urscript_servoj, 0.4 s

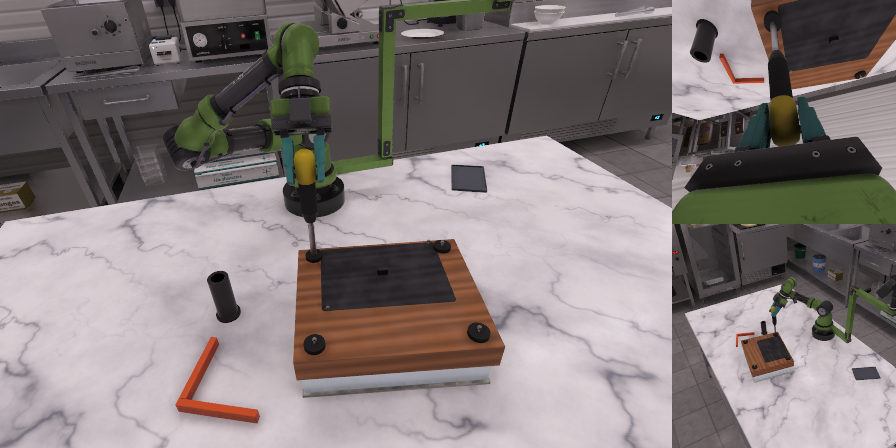R joints 64 84 138 123 151 -151 -53, 365 -60 281, 57 -11 -81, 17 98 -1, 39. Camera 941 -127 592, -80 16 -58, 23 97 -5
servoj([1.1179, 1.4586, 2.4126, 2.1517, 2.6268, -2.6429, -0.9301])
rq_move(150)

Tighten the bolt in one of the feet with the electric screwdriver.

servoj([1.1181, 1.4709, 2.4081, 2.1624, 2.6193, -2.6428, -0.9281])
rq_move(177)
